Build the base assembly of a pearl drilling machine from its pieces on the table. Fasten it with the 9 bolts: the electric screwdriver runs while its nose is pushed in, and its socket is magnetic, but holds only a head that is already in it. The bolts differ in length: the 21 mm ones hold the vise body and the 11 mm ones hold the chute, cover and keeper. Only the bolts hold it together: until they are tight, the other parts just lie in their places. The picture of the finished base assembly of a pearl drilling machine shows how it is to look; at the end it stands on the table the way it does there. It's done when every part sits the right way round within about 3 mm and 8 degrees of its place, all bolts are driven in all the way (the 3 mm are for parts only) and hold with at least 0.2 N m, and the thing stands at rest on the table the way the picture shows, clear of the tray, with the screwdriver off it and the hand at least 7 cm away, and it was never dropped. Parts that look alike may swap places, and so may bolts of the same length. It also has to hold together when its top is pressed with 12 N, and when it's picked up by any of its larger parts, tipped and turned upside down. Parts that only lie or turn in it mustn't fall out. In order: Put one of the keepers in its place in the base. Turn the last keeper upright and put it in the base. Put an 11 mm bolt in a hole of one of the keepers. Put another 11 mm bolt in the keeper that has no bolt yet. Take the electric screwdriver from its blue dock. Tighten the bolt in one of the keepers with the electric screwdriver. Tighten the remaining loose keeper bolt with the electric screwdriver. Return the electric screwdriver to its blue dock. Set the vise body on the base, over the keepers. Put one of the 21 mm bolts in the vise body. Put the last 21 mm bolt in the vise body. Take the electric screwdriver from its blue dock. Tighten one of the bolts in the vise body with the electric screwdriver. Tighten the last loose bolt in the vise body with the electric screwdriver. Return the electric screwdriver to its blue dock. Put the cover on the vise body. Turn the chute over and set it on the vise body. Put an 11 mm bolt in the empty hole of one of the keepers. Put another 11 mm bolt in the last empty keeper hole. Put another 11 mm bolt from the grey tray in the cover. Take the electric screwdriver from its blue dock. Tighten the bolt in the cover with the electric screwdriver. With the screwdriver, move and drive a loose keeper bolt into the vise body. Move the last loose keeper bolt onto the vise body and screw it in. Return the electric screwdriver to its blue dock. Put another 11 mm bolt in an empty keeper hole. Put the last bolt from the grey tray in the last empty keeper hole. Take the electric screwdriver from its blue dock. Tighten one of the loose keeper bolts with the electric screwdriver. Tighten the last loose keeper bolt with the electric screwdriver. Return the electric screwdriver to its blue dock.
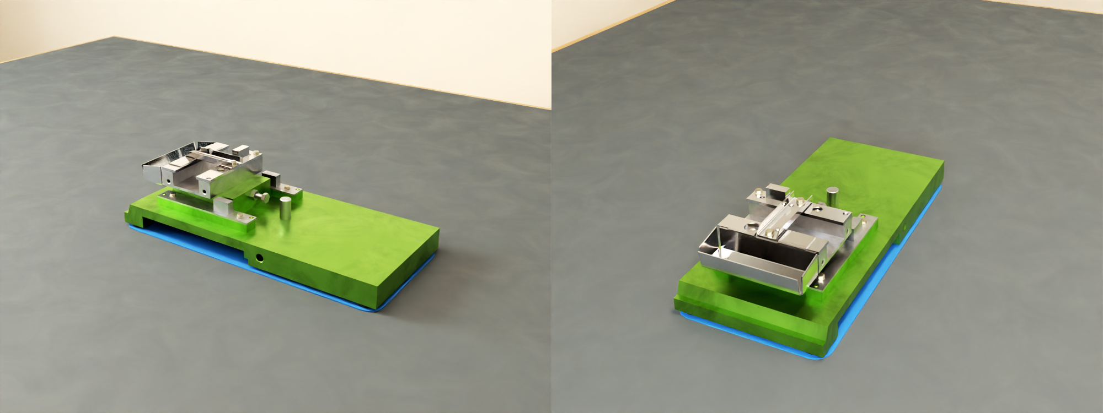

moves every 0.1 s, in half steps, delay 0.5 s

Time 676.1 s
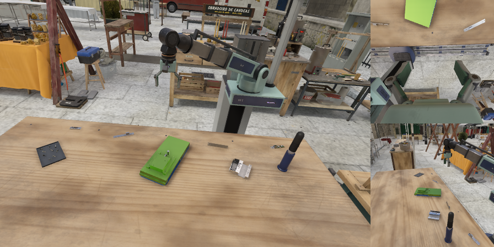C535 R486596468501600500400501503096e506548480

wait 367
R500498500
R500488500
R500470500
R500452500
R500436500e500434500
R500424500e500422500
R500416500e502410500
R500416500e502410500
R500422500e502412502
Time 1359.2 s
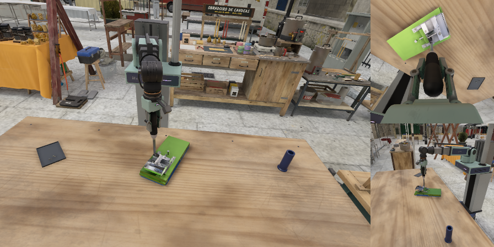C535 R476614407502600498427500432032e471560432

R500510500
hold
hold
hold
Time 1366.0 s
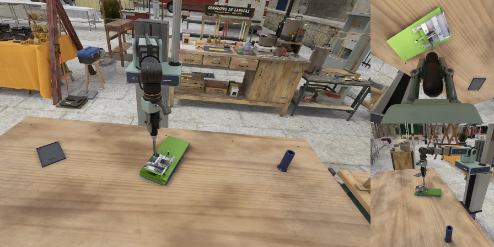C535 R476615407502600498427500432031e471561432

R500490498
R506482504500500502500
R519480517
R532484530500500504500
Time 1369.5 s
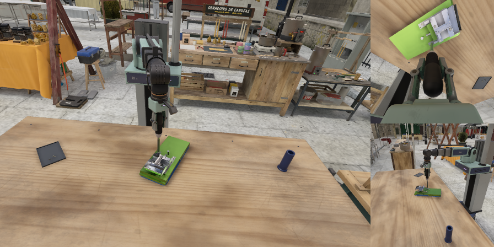C535 R481619416499600498427498432031e475564441

R494500500
R494500504
R494498506
R496498506
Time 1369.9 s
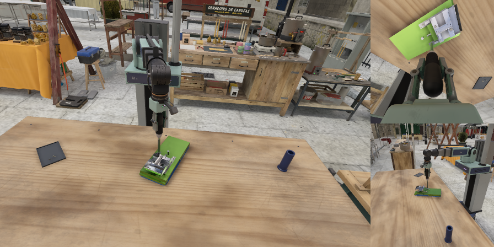C535 R481620416499600498427498432031e476565441

R500500506
R504500504
R508500502
R508500500
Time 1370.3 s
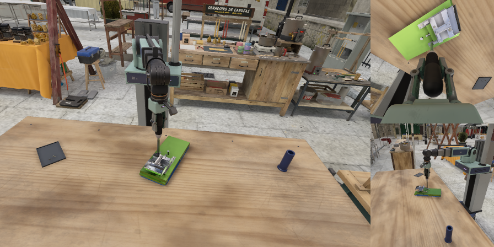C535 R480620415499600498427498432031e475565440

R506500496
R502500494
R500500494
R496500494
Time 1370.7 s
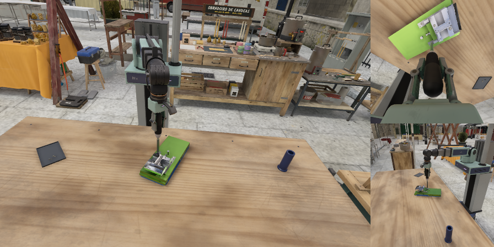C535 R480620416499600498427498432031e475565441

R494500498
R494500500
R496500504
R498500506
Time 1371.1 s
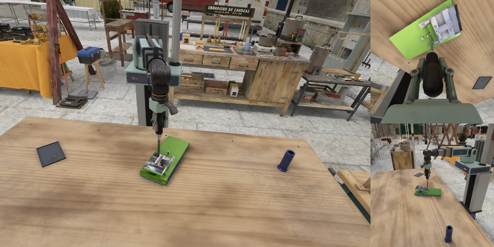C535 R481620416499600498427498432031e476565441

R500500506
R502500504
R502500500
R502500498
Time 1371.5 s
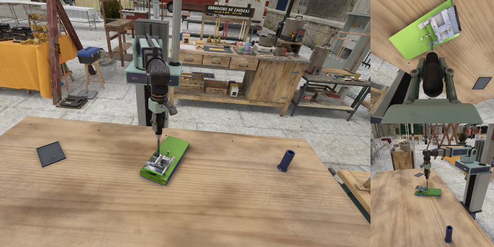C535 R480620415499600498427498432031e475565440

hold
hold
hold
hold
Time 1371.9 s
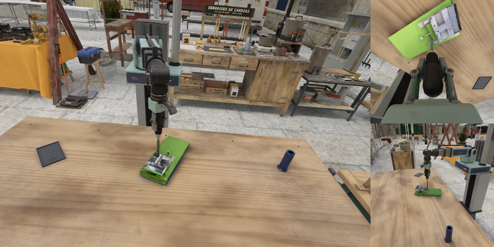C535 R480620416499600498427498432031e475565441

hold
hold
hold
hold
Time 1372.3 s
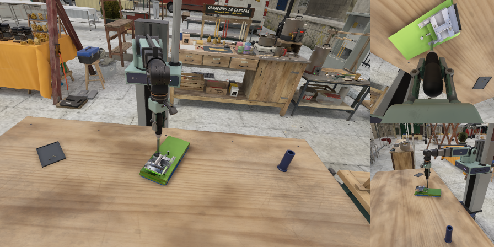C535 R480620416499600498427498432031e475565441

hold
hold
R498496500
R498496502
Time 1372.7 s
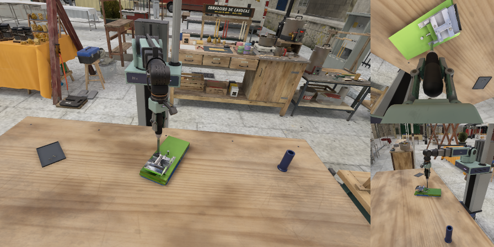C535 R480620416499600498427498432031e475565441

R500496506
R502496506
R506498504
R506500498
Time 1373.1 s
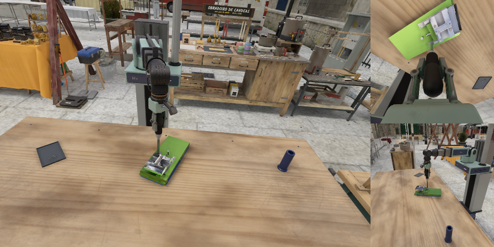C535 R480620416499600498427498432031e475565441

R504500496
R502500492
R498498492
R496498494
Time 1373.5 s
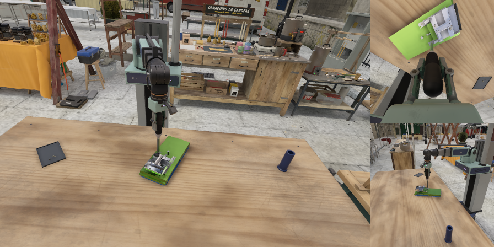C535 R480619416499600498427498432031e475565441

R494498496
R494498500
R492498502
R494500506
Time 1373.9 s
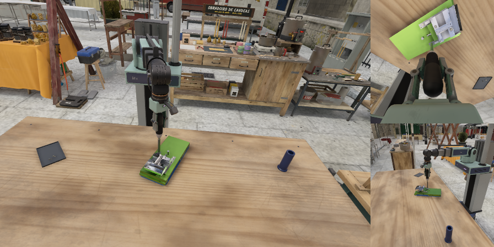C535 R481620416499600498427498432031e476565441

R496500508
R500500508
R504500506
R506500504
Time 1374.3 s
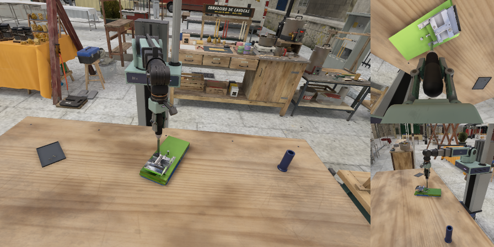C535 R480620415499600498427498432031e475565440

R508500500
R506500498
R504500496500500500500
R502500494
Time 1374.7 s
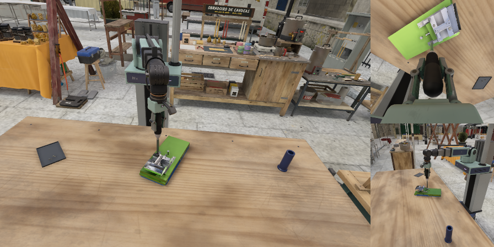C535 R480620416499600498427498432031e475565441

R500502494
R496502494
hold
R494500498
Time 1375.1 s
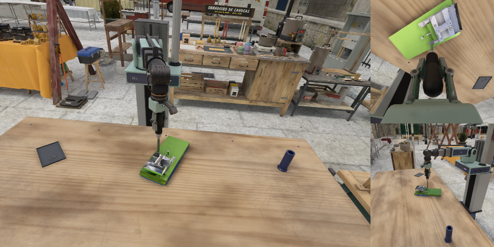C535 R481620416499600498427498432031e476565441

R494500500
R496500502
R496500504
R498500504
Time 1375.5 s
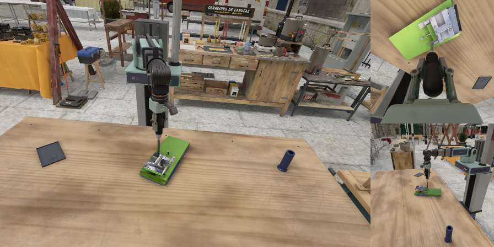C535 R481620416499600498427498432031e476565440

R500500504
R502500504
R504500502
R504500500
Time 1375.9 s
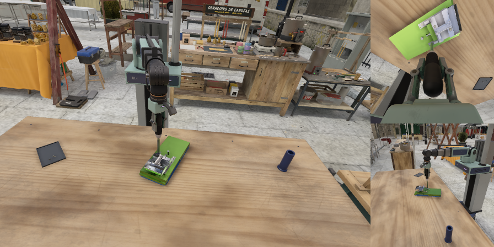C535 R480620415500600498427499432031e475565440

R504500498
hold
R500498496
hold
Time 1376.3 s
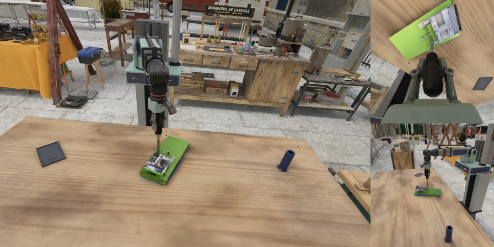C535 R480620416500600497427498432031e475565441

R498496498
hold
R496498500
R498498502
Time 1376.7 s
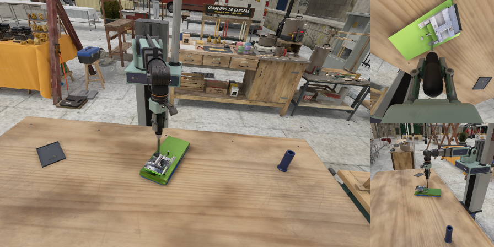C535 R481620416499600498427498432031e476565441

hold
R500498502
hold
hold
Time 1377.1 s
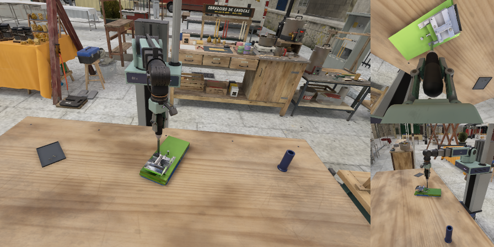C535 R481620415499600498427498432031e476565441

hold
R500498500500500502500
hold
hold
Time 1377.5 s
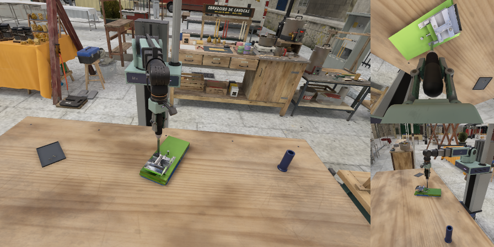C535 R480620416499600498427498432031e475565441

hold
hold
hold
hold
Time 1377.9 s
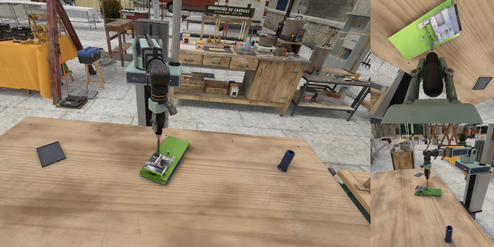C535 R481620416499600498427498432031e475565441

hold
hold
hold
hold
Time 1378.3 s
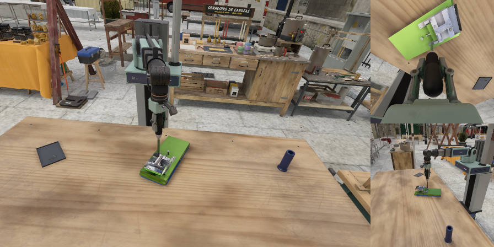C535 R481620416499600498427498432031e475565441

hold
hold
hold
hold
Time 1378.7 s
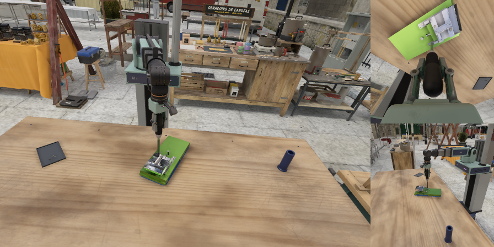C535 R481620416499600498427498432031e475565441

hold
hold
hold
hold
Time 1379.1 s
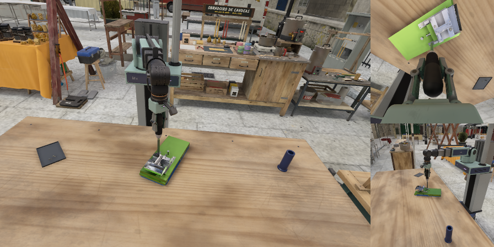C535 R481620416499600498427498432031e475565441

hold
hold
hold
hold
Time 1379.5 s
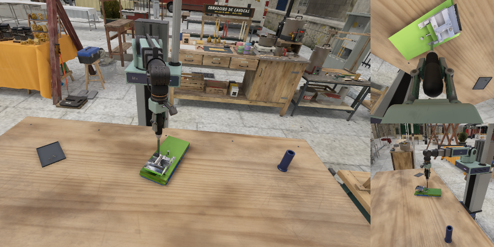C535 R481620416499600498427498432031e475565441

hold
hold
hold
hold
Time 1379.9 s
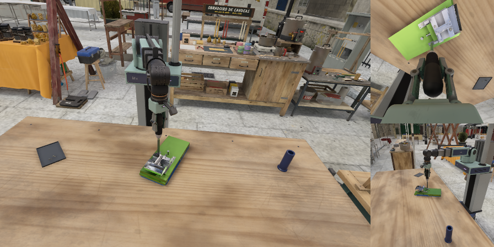C535 R481620416499600498427498432031e475565441

hold
hold
hold
hold
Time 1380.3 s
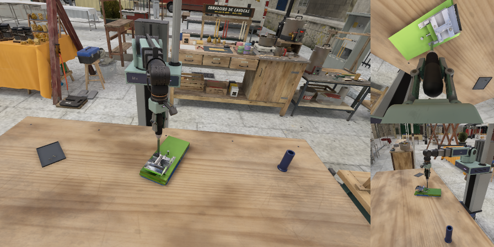C535 R481620416499600498427498432031e475565441

hold
hold
hold
hold
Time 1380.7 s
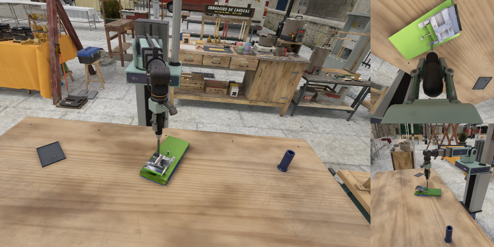C535 R481620416499600498427498432031e475565441

hold
hold
hold
hold
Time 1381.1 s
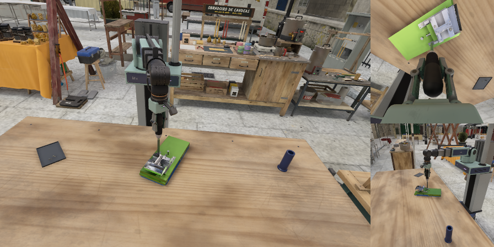C535 R481620416499600498427498432031e475565441

hold
hold
hold
hold
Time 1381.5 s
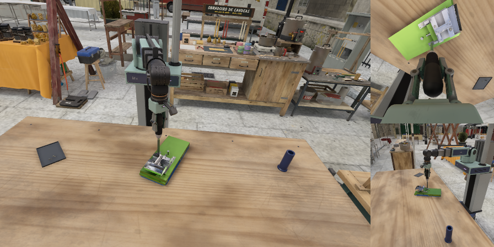C535 R481620416499600498427498432031e475565441

hold
hold
R500496502
R500486502
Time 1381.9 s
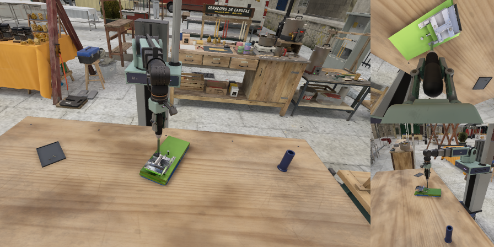C535 R481620416499600498427498432031e475565441

R500472500
R498450498
R498432492
R501414476
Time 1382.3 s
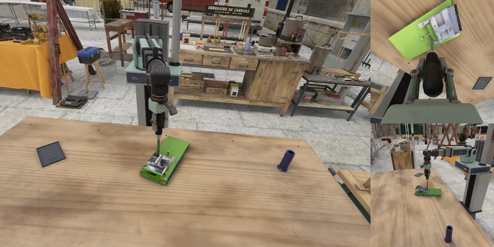C535 R481620416499600498427498432031e475565441

R503406454
R504418426
R504442406
R504476400
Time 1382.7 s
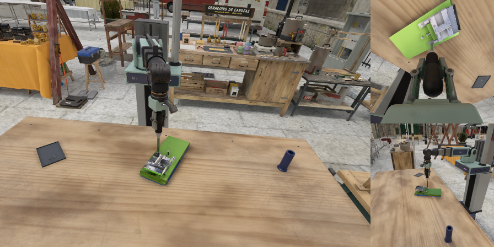C535 R480617416498600498427497432031e476562441

R504504406
R502524426
R501532446
R500532468
